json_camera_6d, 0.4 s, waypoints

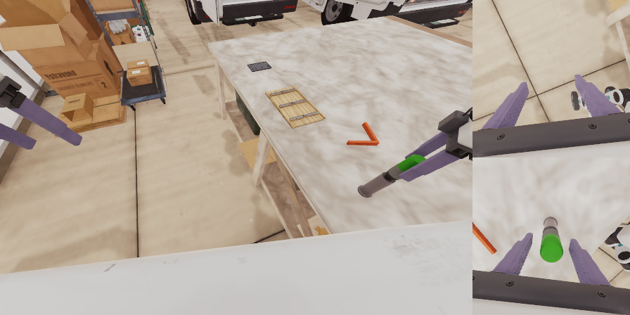R 479 24 433, 0 57 82, -66 61 -43, 70. L -414 -38 351, -1 44 90, 99 -9 6, 90. Base. Camera 554, 0 -57 -82
{"right": {"position": [0.479, 0.024, 0.433], "rotation": [0.747, 0.548, -0.376, -0.665, 0.613, -0.428], "gripper": 0.070}, "left": {"position": [-0.414, -0.038, 0.351], "rotation": [-0.104, -0.892, 0.441, 0.995, -0.088, 0.057], "gripper": 0.090}, "base": [0.000, 0.000, 0.000]}

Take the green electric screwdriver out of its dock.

{"right": {"position": [0.479, 0.047, 0.467], "rotation": [0.747, 0.549, -0.374, -0.665, 0.615, -0.425], "gripper": 0.070}, "left": {"position": [-0.414, -0.038, 0.351], "rotation": [-0.104, -0.892, 0.441, 0.995, -0.088, 0.057], "gripper": 0.090}, "base": [0.000, 0.000, 0.000]}
